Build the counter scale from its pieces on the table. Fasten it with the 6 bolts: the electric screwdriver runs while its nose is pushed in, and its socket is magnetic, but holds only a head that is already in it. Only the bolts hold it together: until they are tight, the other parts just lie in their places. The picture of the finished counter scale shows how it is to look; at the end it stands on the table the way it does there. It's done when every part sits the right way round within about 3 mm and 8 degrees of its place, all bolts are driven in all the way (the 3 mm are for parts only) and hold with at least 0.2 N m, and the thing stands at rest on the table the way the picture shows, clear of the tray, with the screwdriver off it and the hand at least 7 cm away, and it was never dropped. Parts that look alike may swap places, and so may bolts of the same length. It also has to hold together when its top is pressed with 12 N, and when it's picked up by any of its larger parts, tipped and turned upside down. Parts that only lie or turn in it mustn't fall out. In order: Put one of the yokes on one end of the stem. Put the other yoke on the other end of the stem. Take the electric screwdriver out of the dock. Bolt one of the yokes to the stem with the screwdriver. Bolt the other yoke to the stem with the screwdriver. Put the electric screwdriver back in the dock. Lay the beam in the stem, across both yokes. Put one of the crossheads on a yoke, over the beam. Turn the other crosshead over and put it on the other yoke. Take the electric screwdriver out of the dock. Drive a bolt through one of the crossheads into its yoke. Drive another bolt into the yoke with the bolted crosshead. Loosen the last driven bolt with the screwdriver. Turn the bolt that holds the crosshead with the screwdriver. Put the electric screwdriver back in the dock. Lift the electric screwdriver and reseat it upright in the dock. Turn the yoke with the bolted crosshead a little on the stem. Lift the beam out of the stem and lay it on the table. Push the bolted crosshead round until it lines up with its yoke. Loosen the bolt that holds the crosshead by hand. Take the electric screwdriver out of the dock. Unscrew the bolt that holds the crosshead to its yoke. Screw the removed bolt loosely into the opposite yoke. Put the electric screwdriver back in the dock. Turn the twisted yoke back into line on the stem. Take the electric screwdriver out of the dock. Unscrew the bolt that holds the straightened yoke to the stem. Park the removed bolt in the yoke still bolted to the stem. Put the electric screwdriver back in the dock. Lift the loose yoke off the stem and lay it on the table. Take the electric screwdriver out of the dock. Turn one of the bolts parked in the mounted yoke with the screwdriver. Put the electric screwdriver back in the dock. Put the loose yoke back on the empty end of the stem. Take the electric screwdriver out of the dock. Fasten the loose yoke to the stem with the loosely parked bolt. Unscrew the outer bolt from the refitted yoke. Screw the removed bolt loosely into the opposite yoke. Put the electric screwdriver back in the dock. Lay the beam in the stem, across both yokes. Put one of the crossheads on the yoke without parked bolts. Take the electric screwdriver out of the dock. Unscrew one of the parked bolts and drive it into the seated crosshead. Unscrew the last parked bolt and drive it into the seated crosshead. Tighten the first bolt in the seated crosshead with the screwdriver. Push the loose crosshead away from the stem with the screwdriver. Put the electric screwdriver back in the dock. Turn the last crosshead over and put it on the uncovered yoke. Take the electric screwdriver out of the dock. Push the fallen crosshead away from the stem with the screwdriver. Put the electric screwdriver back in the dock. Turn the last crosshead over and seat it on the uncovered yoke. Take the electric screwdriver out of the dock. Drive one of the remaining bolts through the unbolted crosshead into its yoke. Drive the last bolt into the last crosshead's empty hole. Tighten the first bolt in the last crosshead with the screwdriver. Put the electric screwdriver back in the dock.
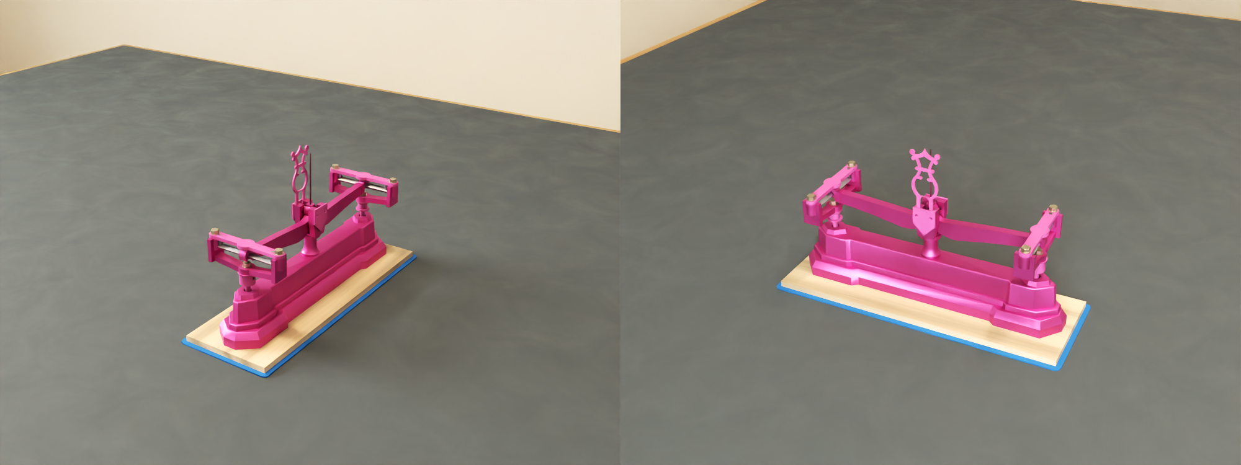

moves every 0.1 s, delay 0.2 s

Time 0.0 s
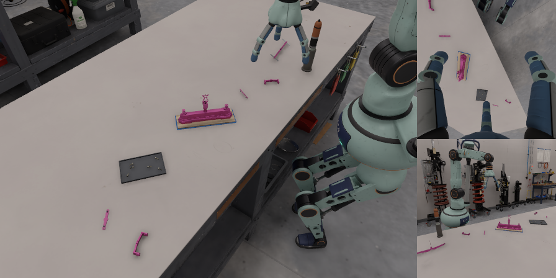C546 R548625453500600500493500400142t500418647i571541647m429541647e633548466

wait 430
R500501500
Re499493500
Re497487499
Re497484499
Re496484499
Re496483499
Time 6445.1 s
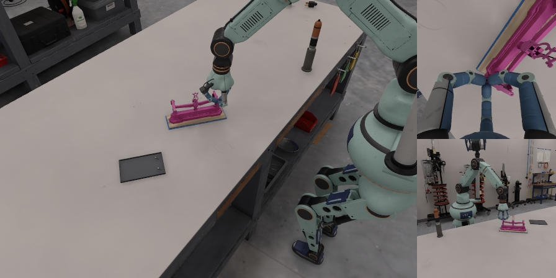C546 R506694476496600503466495594005t500490631i509506632m490506631e573574461

hold
hold
hold
hold
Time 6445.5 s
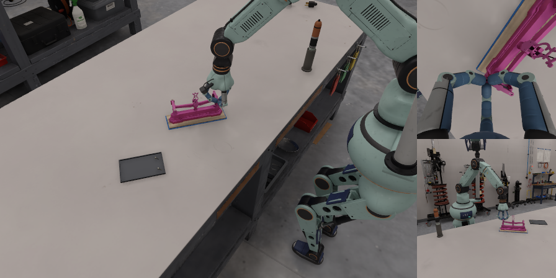C546 R506694476496600503466495594005t500490631i509506632m490506631e573574461

hold
Ri497499498
hold
hold
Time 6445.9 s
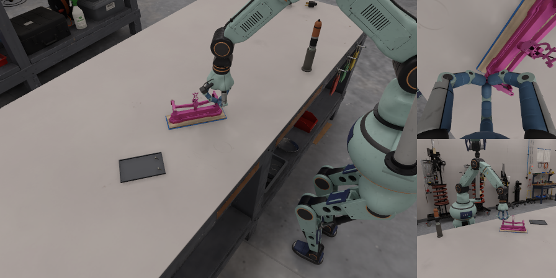C546 R506694476496600503466495594005t500490631i509506632m490506631e573574461

hold
hold
hold
R500500500499500500500
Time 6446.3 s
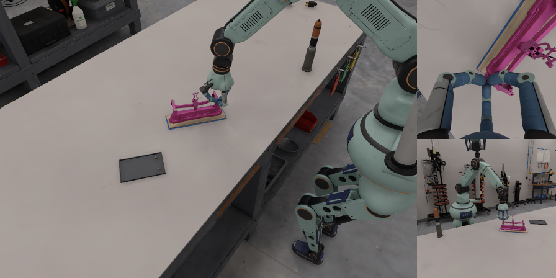C546 R506694476496600503466495594005t500490631i509506632m490506631e573574461

R500500500498499500500
R500500500497499499500
R500500500497500499500
R500500500497500499500
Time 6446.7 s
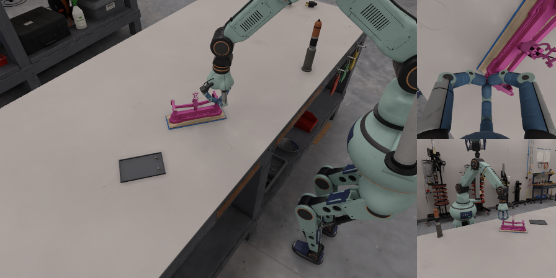C546 R506694476496600501465497594005t500490631i509506632m490506631e573574462

R500500500498499499500
hold
R500500500499500500500
hold
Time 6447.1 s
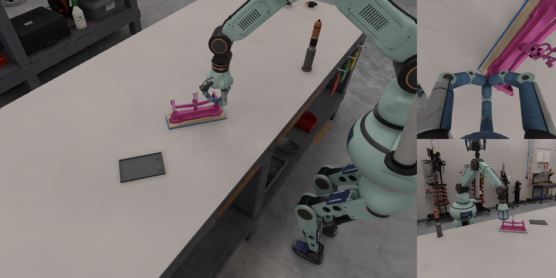C546 R506694476498600498464501593005t500490631i509506632m490506631e572575463

Rm503499498
hold
hold
hold
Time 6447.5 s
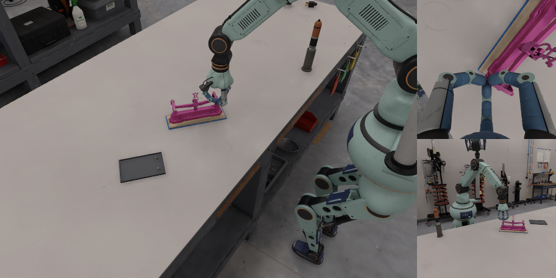C546 R506694476498600497464502593005t500490631i509506632m490506631e572575463

hold
hold
hold
hold
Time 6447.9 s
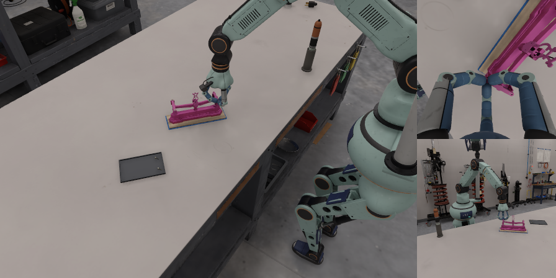C546 R506694476498600497464502593005t500490631i509506632m490506631e572575463

hold
hold
hold
hold
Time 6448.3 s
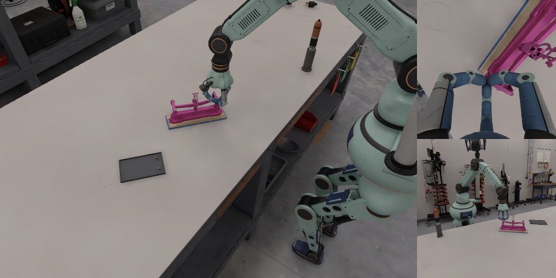C546 R506694476498600497464502593005t500490631i509506632m490506631e572575463

hold
hold
hold
hold
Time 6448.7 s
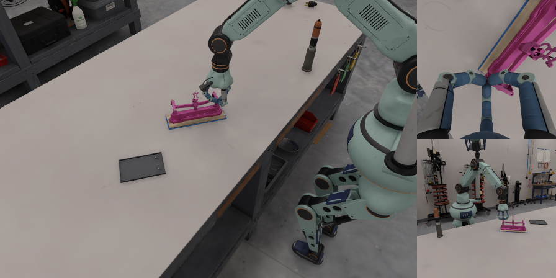C546 R506694476498600497464502593005t500490631i509506632m490506631e572575463

hold
hold
hold
hold
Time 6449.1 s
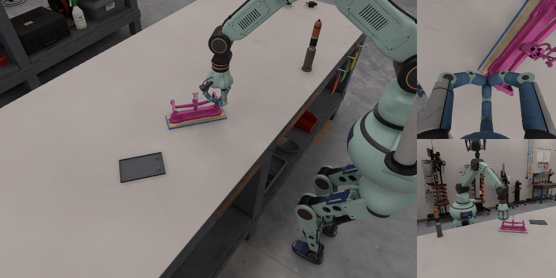C546 R506694476498600497464502593005t500490631i509506632m490506631e572575463

hold
hold
hold
hold
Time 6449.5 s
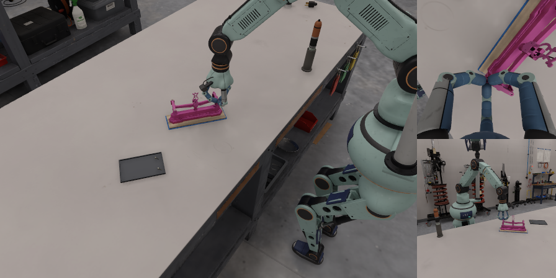C546 R506694476498600497464502593005t500490631i509506632m490506631e572575463

hold
hold
hold
hold
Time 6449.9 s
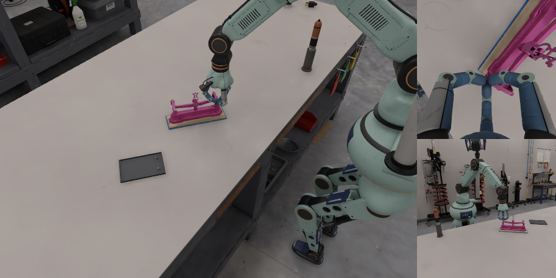C546 R506694476498600497464502593005t500490631i509506632m490506631e572575463

hold
hold
hold
hold
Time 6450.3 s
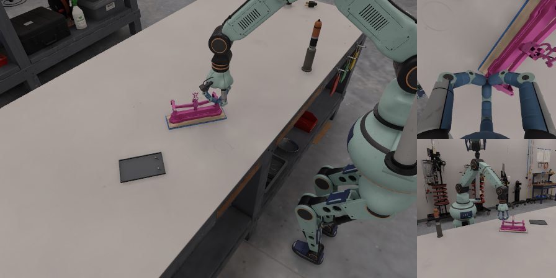C546 R506694476498600497464502593005t500490631i509506632m490506631e572575463

hold
hold
hold
hold
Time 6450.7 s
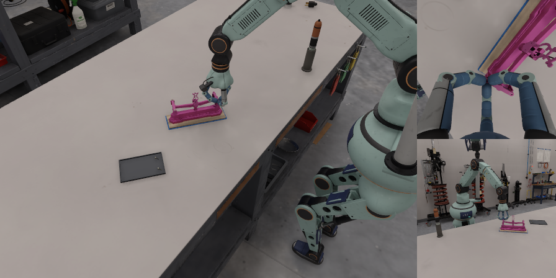C546 R506694476498600497464502593005t500490631i509506632m490506631e572575463

hold
hold
hold
hold
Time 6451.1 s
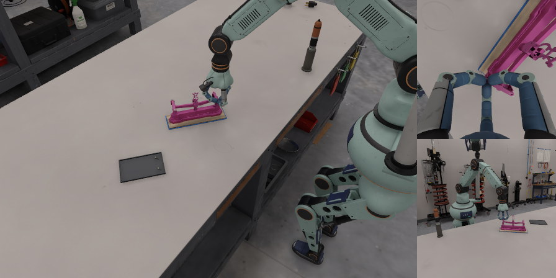C546 R506694476498600497464502593005t500490631i509506632m490506631e572575463

hold
hold
hold
hold
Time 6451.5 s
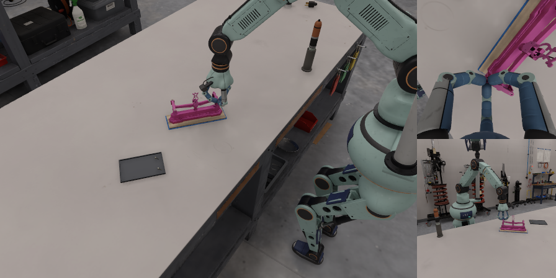C546 R506694476498600497464502593005t500490631i509506632m490506631e572575463

Rm504499498
hold
hold
hold
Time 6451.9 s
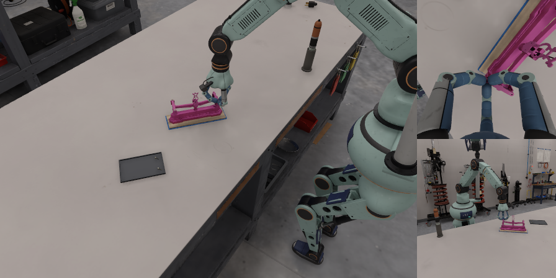C546 R506694476498600497464502593005t500490631i509506632m491506631e572575463

Ri496499498
hold
Rt500499500
hold
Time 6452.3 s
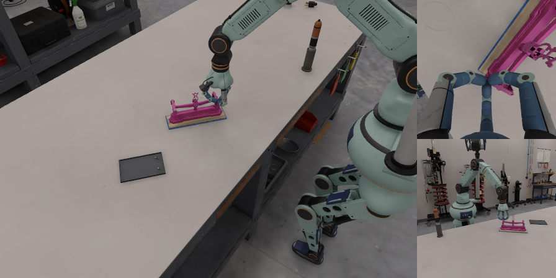C546 R506694476498600497464502593005t500490631i509506632m491506631e572575463

Rt500500499i497498498m502498498
Rt500501500
hold
hold
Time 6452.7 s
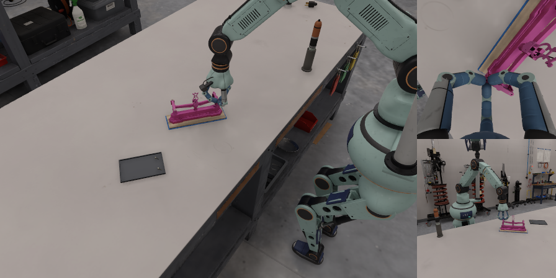C546 R506694476498600497464502593006t500490630i509506632m490506631e572575463

hold
hold
hold
hold
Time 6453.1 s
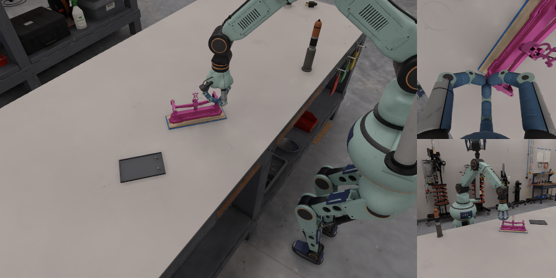C546 R506694476498600497464502593005t500490631i509506632m490505631e572575463

hold
hold
Rt500501499
hold
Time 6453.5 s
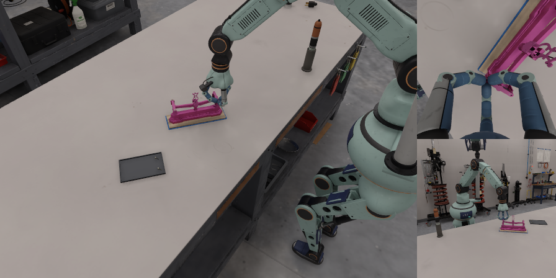C546 R506694476498600497464502593005t500490631i509506632m490505631e572575463

hold
hold
hold
hold
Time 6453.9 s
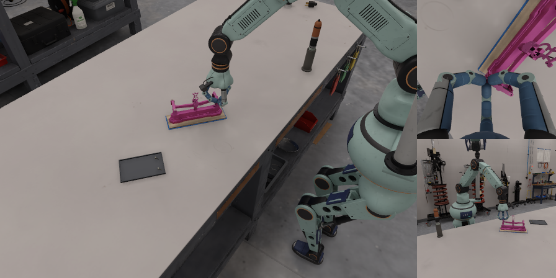C546 R506694476498600497464502593005t500490631i509506632m490506631e572575463

hold
hold
hold
hold
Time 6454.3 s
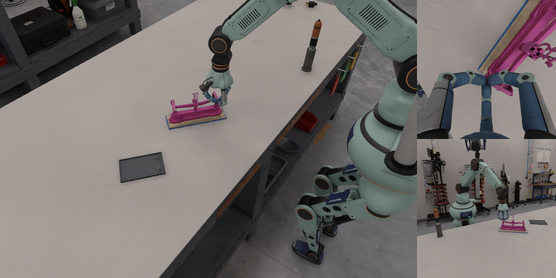C546 R506694476498600497464502593005t500490631i509506632m490506631e572575463

hold
hold
hold
hold
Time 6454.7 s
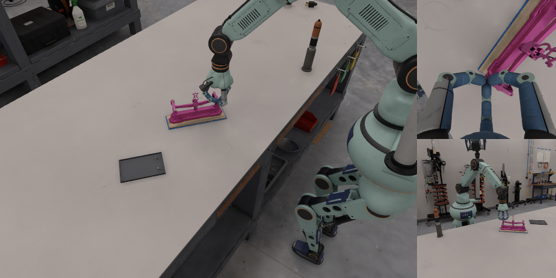C546 R506694476498600497464502593005t500490631i509506632m490506631e572575463

hold
hold
hold
hold
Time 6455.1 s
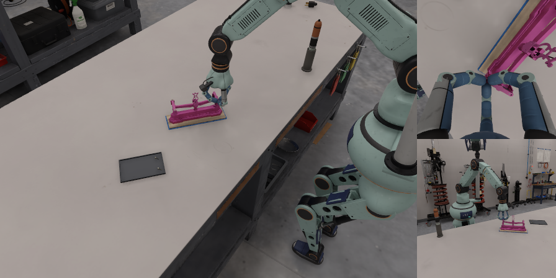C546 R506694476498600497464502593005t500490631i509506632m490506631e572575463

Rm503499498
hold
hold
hold
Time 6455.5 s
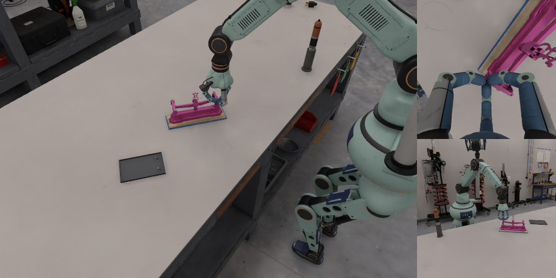C546 R506694476498600497464502593005t500490631i509506632m490506631e572575463

Rm503499499
hold
hold
hold
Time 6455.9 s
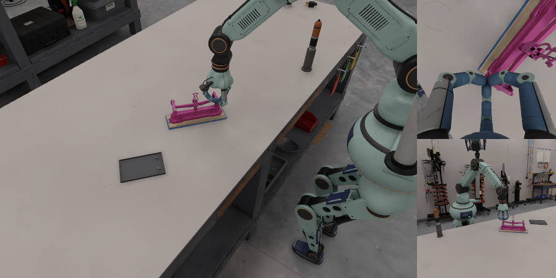C546 R506694476498600497464502593005t500490631i509506632m490506632e572575463

hold
hold
Rt500501500i497497498m503498498
Rt500502500i497497498m503498498
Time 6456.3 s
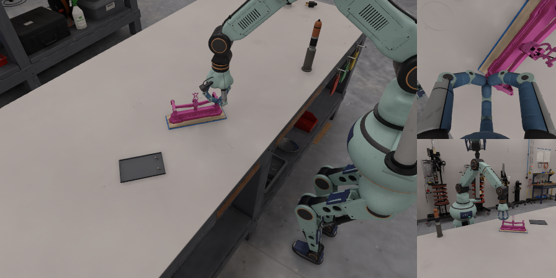C546 R506694476498600497464502593004t500490631i508505631m491505631e572575463

Rt500501500i498498499
Rt500502500i497499499
hold
Ri497498498
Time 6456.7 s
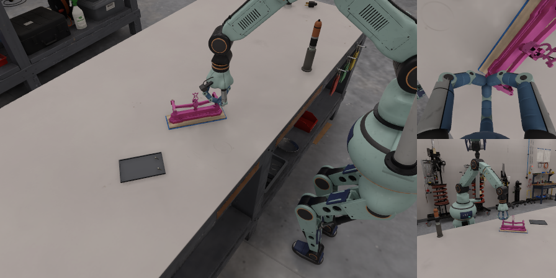C546 R506694476498600497464502593001t500491631i507504631m493505631e572575463

Rt500502499m503498498
hold
hold
Rt500503499i496498498m504497498
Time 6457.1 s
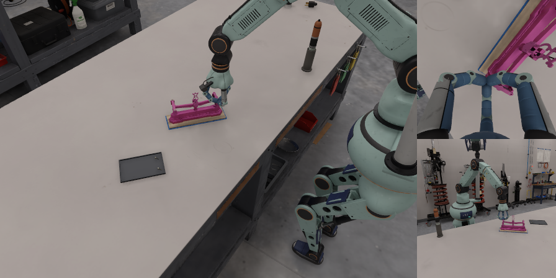C546 R506694476498600497464502593001t500491631i507504631m493505631e572575463

Ri496498498m503498498
Rt500503499i496498498m504498498
Rt500503498i496497497m504497497
Rt500504498i496497497m505497497
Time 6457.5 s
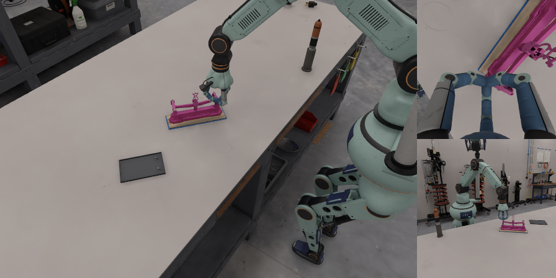C546 R506694476498600497465502593000t500493630i505503630m495503630e572575463

Rt500504498i495497497m505497497
hold
hold
Rt500504497i495497496
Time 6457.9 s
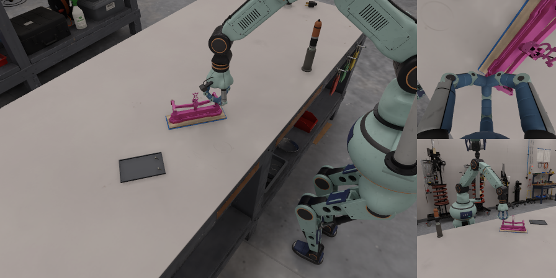C546 R506694476498600497464502593000t500494631i504502630m496503630e572575463

hold
hold
hold
hold
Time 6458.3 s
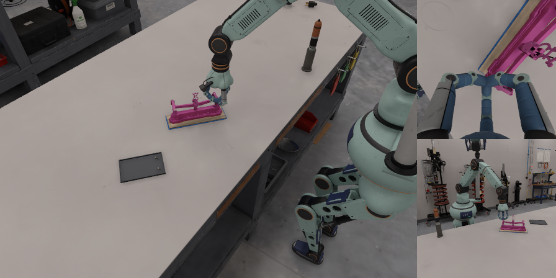C546 R506694476498600497464502593000t500494631i504502630m496503630e572575463

hold
hold
hold
hold
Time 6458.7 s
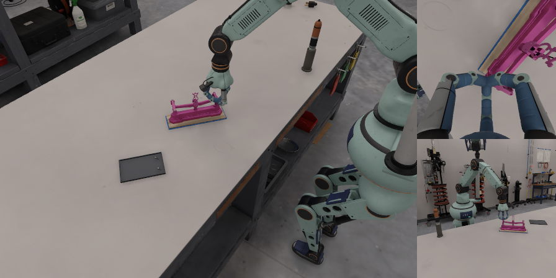C546 R506694476498600497464502593000t500494631i504502630m496503630e572575463

hold
hold
hold
hold
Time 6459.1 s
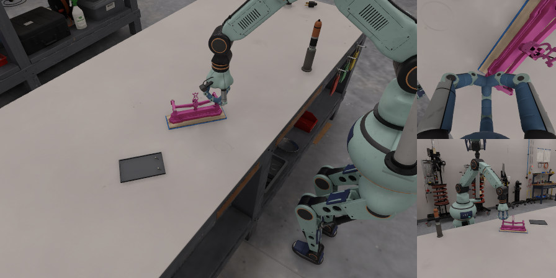C546 R506694476498600497464502593000t500494631i504502630m496503630e572575463

hold
hold
hold
hold
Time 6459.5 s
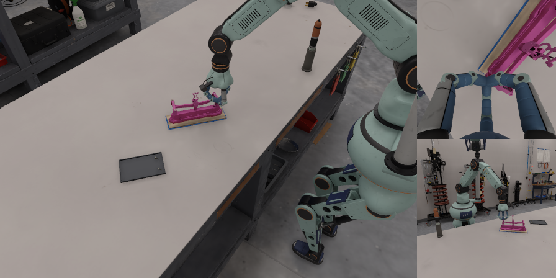C546 R506694476498600497464502593000t500494631i504502630m496503630e572575463

hold
hold
Rt500505498i494496496m506496496
hold
